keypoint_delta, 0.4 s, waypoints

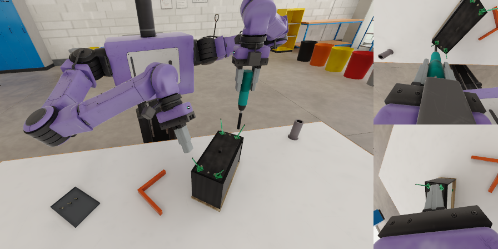R -10 330 369, 32 85 -42, -85 45 27, 0. L 186 218 537, 0 100 -1, -100 0 1, 37. Base. Camera 1334, -2 56 83, 100 4 0

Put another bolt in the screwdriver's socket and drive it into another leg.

R443491462467511499480511517 L500499500535500500463500501 B500500500
